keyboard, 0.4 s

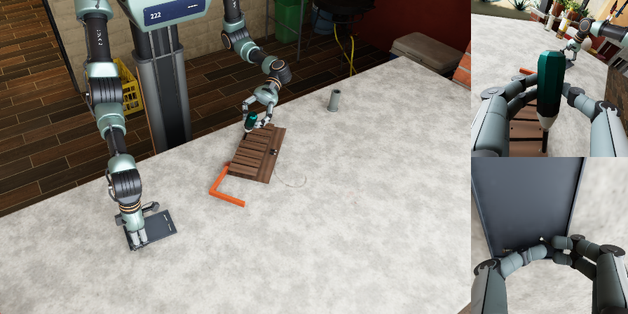R -305 958 599, -6 99 -15, 58 -9 -81, 6, tips 0 -12 129, 12 11 131, -12 11 131. L 54 784 971, -48 30 -83, -87 -32 38, 27, tips 0 23 145, 12 -21 147, -12 -22 146. Base. Camera 964, 0 70 71, 100 0 0

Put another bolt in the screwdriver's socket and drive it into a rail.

R> a1 f3 w2 L> x15
